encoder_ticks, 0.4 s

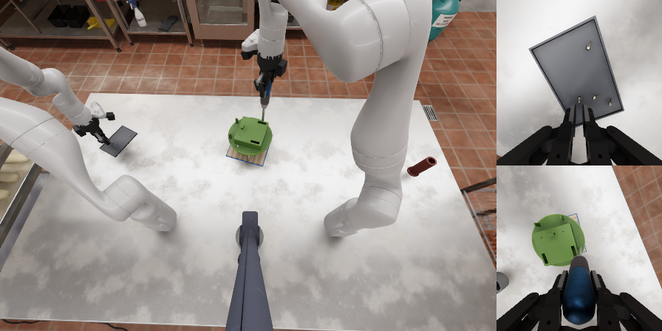R joints 61 30 44 77 -21 81 42, 464 -44 283, -1 1 -100, 86 -52 -1, 34. L joints -53 42 -14 103 19 38 77, 388 651 42, -2 2 -100, -76 -65 0, 10. Camera -98 2 805, 44 1 -90, 3 -100 0
2739,2393,2547,2929,1806,2964,2522,34,1450,2524,1888,3218,2260,2478,2919,10

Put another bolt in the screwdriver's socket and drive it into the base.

2739,2397,2543,2937,1804,2953,2522,0,1460,2534,1897,3227,2270,2455,2911,10
